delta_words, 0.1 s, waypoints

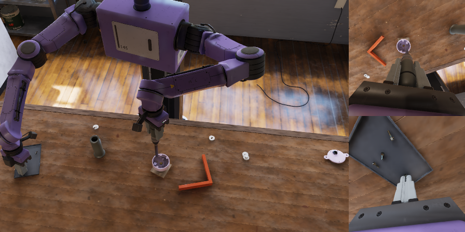R -610 1146 627, -7 98 -16, 92 0 -38, 2. L -70 924 655, 0 100 0, -74 0 67, 31. Base. Camera 1923, 0 79 62, 100 0 0

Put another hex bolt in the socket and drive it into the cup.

R down 1 tipaway 0 close 1 L left 1 up 1 tipaway 0 close 30 B500500500
